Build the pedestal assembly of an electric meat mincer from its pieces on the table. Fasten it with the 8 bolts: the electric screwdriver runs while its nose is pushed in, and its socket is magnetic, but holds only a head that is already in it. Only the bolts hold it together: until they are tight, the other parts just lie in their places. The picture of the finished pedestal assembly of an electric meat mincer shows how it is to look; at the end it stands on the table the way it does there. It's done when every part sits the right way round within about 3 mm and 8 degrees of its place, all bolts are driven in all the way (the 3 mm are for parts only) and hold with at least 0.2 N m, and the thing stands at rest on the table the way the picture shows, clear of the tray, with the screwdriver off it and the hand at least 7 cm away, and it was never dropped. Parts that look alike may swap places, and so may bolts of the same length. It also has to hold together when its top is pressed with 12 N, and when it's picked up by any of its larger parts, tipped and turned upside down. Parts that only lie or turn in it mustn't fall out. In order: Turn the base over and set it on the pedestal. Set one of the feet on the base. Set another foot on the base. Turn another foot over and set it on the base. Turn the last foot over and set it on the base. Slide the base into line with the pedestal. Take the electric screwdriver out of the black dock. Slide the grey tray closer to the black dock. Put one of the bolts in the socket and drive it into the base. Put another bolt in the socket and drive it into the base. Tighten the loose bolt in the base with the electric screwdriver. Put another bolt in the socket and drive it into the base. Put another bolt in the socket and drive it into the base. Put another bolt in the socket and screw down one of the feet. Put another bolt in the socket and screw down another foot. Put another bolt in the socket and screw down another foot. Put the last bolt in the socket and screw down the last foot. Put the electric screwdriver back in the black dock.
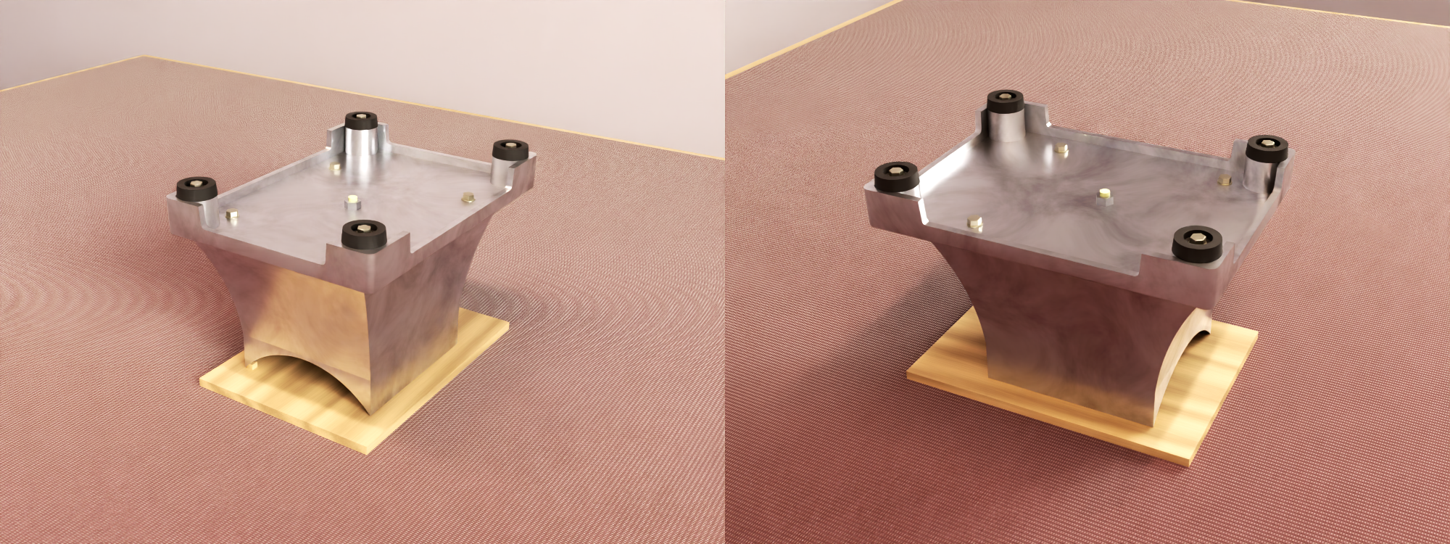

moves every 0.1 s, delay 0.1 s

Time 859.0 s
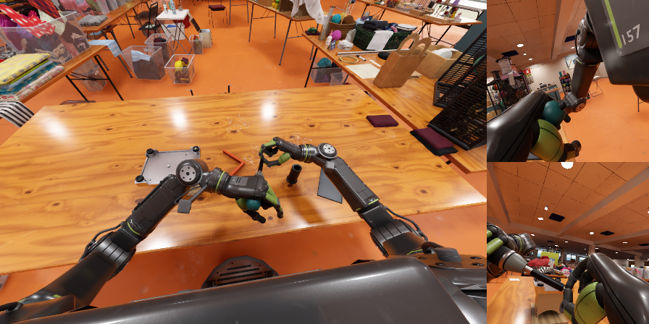C552 R513607337414544474449423539000t518541606i519554607m507546563r490543556l479541551e595611275 L516601287558571461421562496020t515478624i515429625m506456574r490463571l479467568e416615267 E492552

hold
R499499498500500500500
hold
hold
hold
Ll500494485
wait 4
Lm501500498
hold
hold
hold
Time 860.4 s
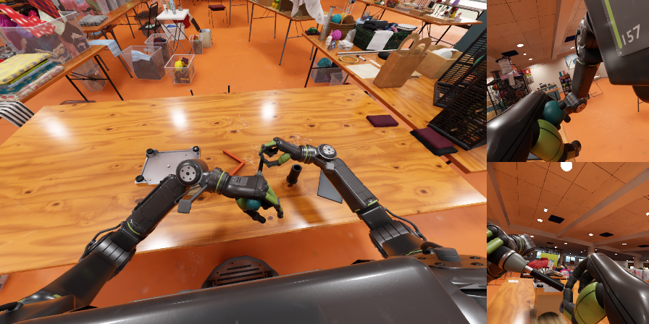C552 R513607337414544474449423539000t518541606i519554607m507546563r490543556l479541551e595611274 L516601287558571461421562496020t515478624i515429625m506457574r490463571l479467568e416615267 E492552

hold
hold
Lm499501498l501494484
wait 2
Lr500494489
Lm500500498
hold
Lt500499500
Rt501507497i503490492
R498499499t500502499i501496497
R498499500t500499500i500501500 Lm500499499l501494485
Rt500497500i500503500 Lr499495488
R499499500t500494501i499505500
R500500502t500492500i499506500m500499505r500500503l500500503
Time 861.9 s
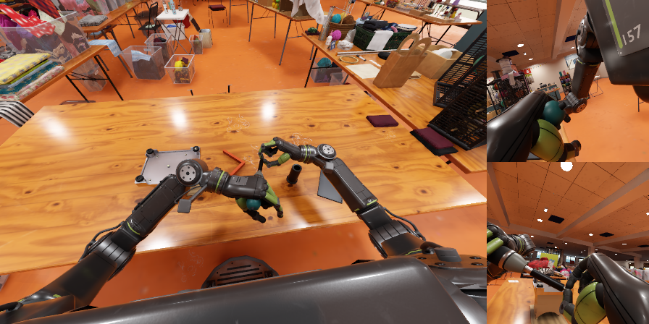C552 R513607337414544474449423539000t518539606i519556607m507546562r490543556l479541551e595611274 L516601287558571461421562495020t515477624i515428625m506456575r491463571l479467568e416615267 E492552

R500501505t500495500m500499506r500499504l500499503 Lm500500498l500494485
R501502508m499500506r500498507l501498506
R502503510m499500506l500498504
R502503510m500499504r500501503l500500503
R502502509m500499504r500500502l500500502
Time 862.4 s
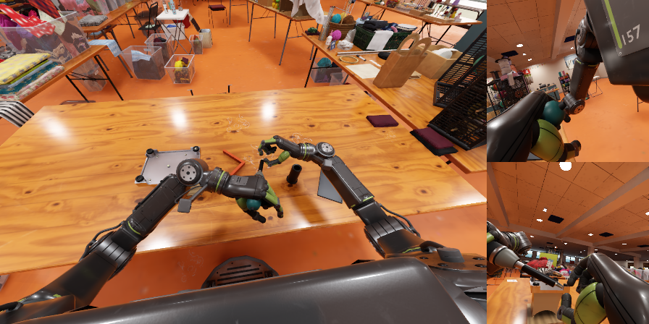C552 R514608341414544474449423539005t518533606i518561607m506544571r490541563l479539557e593611277 L516601287558571460421562496020t515477624i515428625m506456574r490463571l478467568e416615267 E492552

R501501505500500500500m500500502r500500502
Rm500500502
R499499499r500499501l500500501
Ll501494485
hold
Lt500500501
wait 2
Lt500499500
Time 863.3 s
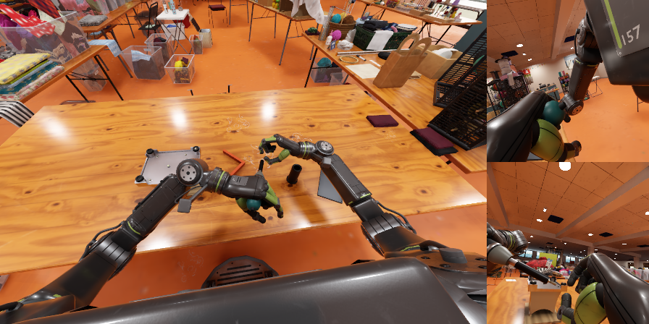C552 R514609343414544474449423539004t518533606i518561608m506543574r490540566l479539560e591611279 L516601287558571460421562496021t515478625i515428625m506456574r490463571l478467568e416615267 E492552

Lm501500498
Lt500499499
hold
Lt500499499m500500498
hold
hold
hold
hold
Lm499500498
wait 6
Lt500500501
Lm501500498
hold
hold
hold
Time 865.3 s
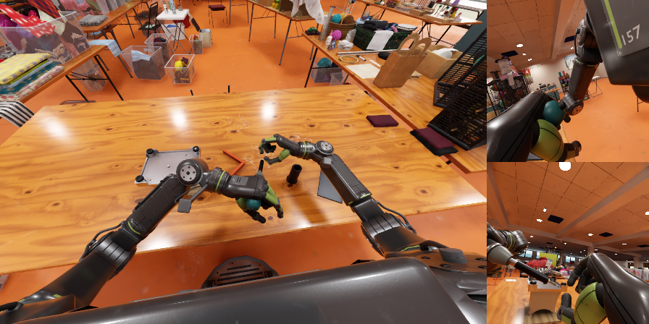C552 R514609343414544474449423539004t518533606i518561608m506543574r490540566l479539560e591611279 L516601287558571460421562496020t515478624i515429625m507456574r490463571l479467568e416615267 E492552

hold
hold
Lt500499499m500499498
hold
Lm499499498
Lm499500498r500495489
hold
hold
Lm500500498
hold
hold
Lt500501500
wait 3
Lm501500498
Lt500499501
hold
L498497499
R499499499 L495493501500498501500m500500498
R499500500 L491486504497497500500
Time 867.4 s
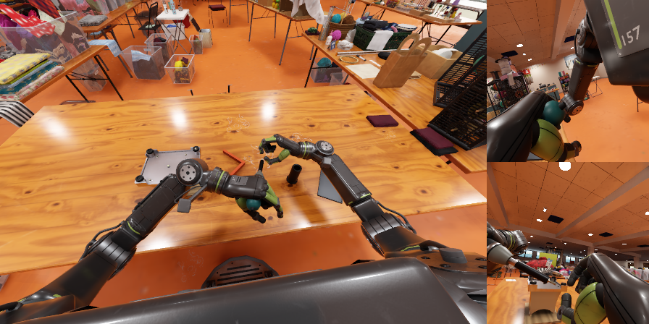C552 R514609343414544474449423539004t518533606i518561608m506543574r490540566l479539560e591611279 L516600287558571460421562496021t515478625i515429625m507456574r491463571l479467568e416615267 E492552

R499501505 L486479509495495499500r499495488
R498503509 L481473512493493499500
R487502505498499496500 L477469516491491500500t500499499m499500498
R473501499497498493500 L474467519489491499500
R462500495496498491500 L471466519488491499500
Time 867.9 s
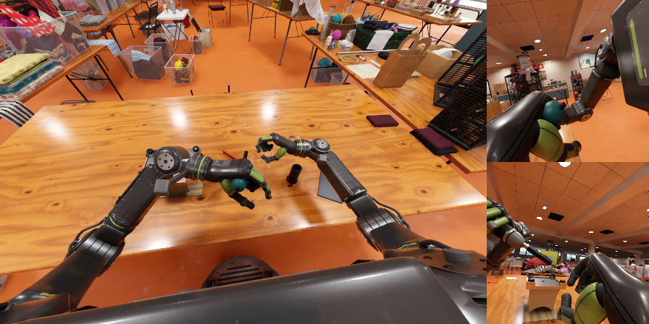C552 R510611346416546472446426539004t518533606i518561608m506543574r490540566l479539560e589611282 L506587294564565458424560477020t515478625i515429625m506456574r490463571l478467568e410611268 E492552

R456499493495497489500e493493517 L468466519488490498500
R455498491495497487500 L468467518488490498500l500494485
R455499490495498487500 L469468518488490498500
R455498491497499487500 L467472517487489497500
R455497492498499486500 L464476516487489497500m500500498
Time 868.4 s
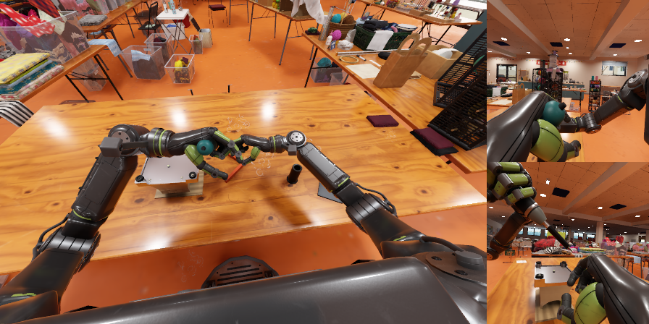C552 R487611341429560463429443542004t518533606i518561608m506543574r490540566l479539560e584607291 L490569305575551457434554449020t515477624i515429625m506456574r490463571l478467568e400604268 E492552

R454496492499499486500 L463478515487490497500
R451497492501500486500 L463477514487490496500t501500500m501500498
R451495494503501485500 L463480513487490496500l501494484
R453493497505501485500 L463483512487490496500
R453493498508502486500e463473526 L463486511487490496500
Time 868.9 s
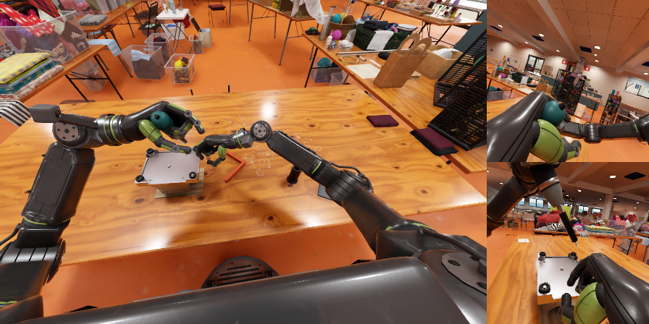C552 R462611338449577463416464541004t518533606i518561608m506543574r490540566l479539560e571599305 L470558313586534462450542424020t516478624i515429625m507456574r490463571l478467568e389598261 E492552

R455494497510503486500 L463490510487490496500
R458492498512503487500 L462493510487490495500
R461492500513503489500 L461495511487490495500
R464492502515503492500 L460496510487491495500t499500501e485488480
R467492504516502494500 L460497507487491495500m499500498r500494489
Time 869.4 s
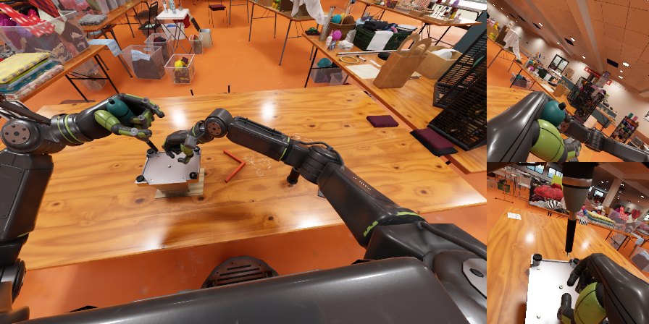C552 R439608339468593482411477539004t518533606i518561608m506543574r490540566l479539560e550586316 L449554320595516473470524408020t516478624i515429625m507456574r490463571l478467568e381593249 E492552

R470492504516502495500 L460498505487491495500
R473492503515502495500e471480502 L462501503487492495500
R481493502512502497500e480480503 L470507502490493496500
R489494501508501499500 L479513502493495498500t500499499
R496497500 L491518502t500498499r499495489
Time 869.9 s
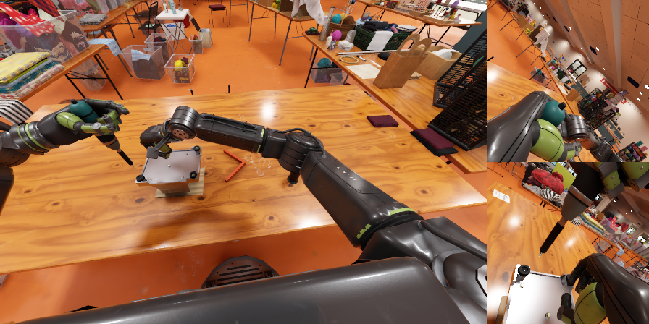C552 R426605342476597506410475536004t518533606i518561608m506543574r490540566l479539560e535575318 L431554323599502485485506401021t515478625i515429625m506456574r491463571l478467568e376588237 E492552

R500498500501500500500 L499520500499500500500m500500499
L502518499
L502512498
R501499498 L502505498m501500498
hold
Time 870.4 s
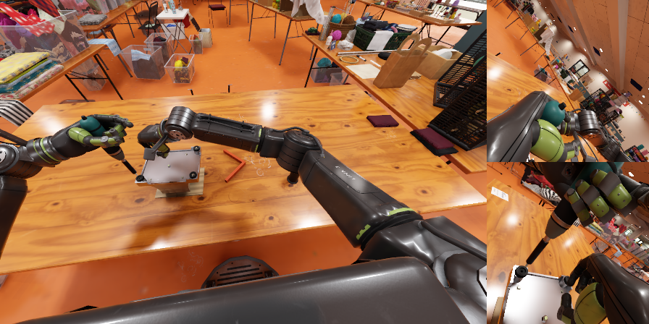C552 R425605342476597510410474536004t518533606i518561608m506543574r490540566l479539560e533574318 L428564324599499487487502401019t515477624i515429625m506456575r490463571l478467568e377592234 E492552

L501499499
Lt500501500
hold
hold
Lm500500498
hold
Lm499500498
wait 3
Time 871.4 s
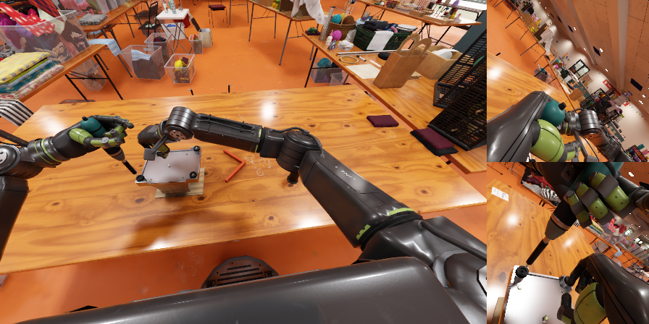C552 R425605342476597509410474536004t518533606i518561608m506543574r490540566l479539560e533574318 L427565324599499487487502401020t515478624i515429625m506457574r490463571l478467568e378592234 E492552

Lt501499501
hold
Ll501494485
hold
Lm501500498r500495488
hold
Lt500499499
hold
hold
Lt499500500
hold
Lm499500499
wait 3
Lr499495489
hold
hold
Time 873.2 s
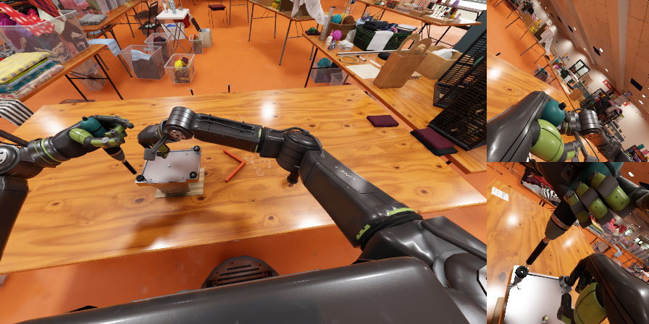C552 R425605342476597509410474536004t518533606i518561608m506543574r490540566l479539560e533574318 L427565324599499487487502401020t515478624i515429625m506457575r491463571l478467568e378592234 E492552

hold
Lm501499498
hold
L502501499l500494485
L502504499
L503506499t500499500
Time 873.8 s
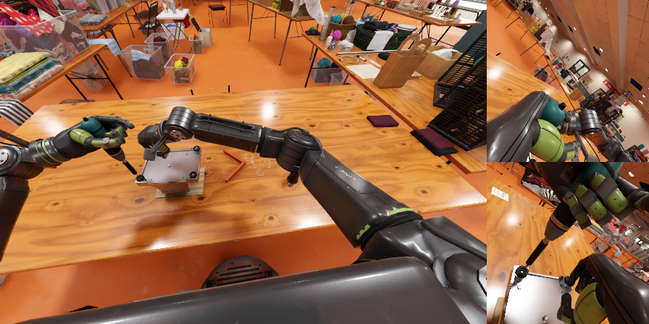C552 R425605342476597509410474536004t518533606i518561608m506543574r490540566l479539560e533574318 L428566324599499487487502401020t515478624i515429625m507456574r490463571l478467568e378592234 E492552

L504506498t501499500r500494489l501494485
L503504498
L501501498m499500498
hold
L500499499
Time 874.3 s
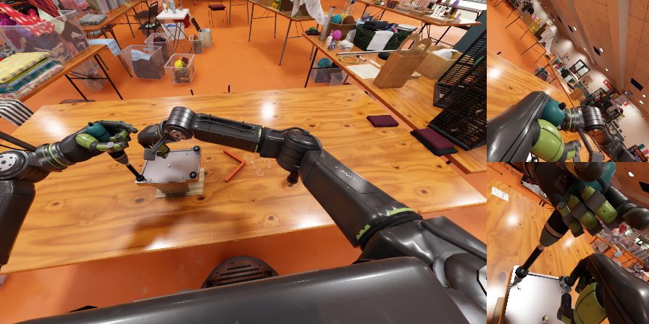C552 R425605342476597509410474536004t518533606i518561607m506543574r490540566l479539560e533574318 L428568324599499487487502401020t515477624i515429625m506456574r491463571l478467568e379594234 E492552

L500500499
L501501498
L502501498
Lt499500500
hold
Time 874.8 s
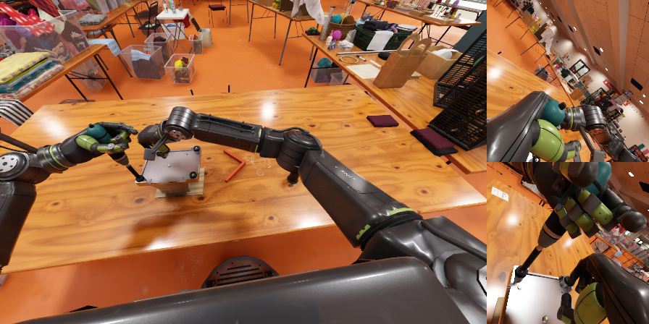C552 R425605342476597509410474536004t518533606i518561608m506543574r490540566l479539560e533574318 L428570323599499487487502401020t515477624i515429625m506456574r491463571l478467568e379594233 E492552

hold
Lm501500498r499495488
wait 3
Lt501500500
Lm500501498
hold
Lm499500498
L501499498
L501500498
L501500499
L502500500
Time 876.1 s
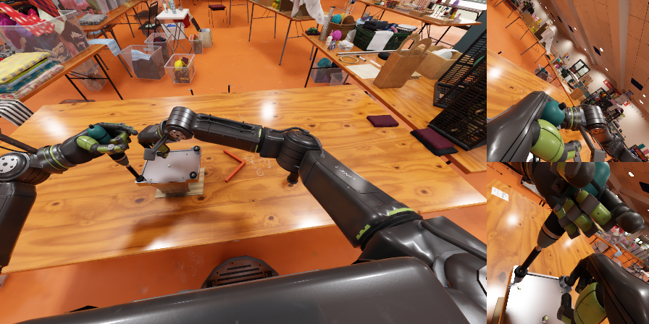C552 R425605342476597509410474536004t518533606i518561608m506543574r490540566l479539560e533574318 L428570323599499487487502401020t515478624i515429625m506457574r490463571l478467568e379595233 E492552

L502501499t499500500
hold
L501500499m500500499
hold
L501500501m501500499
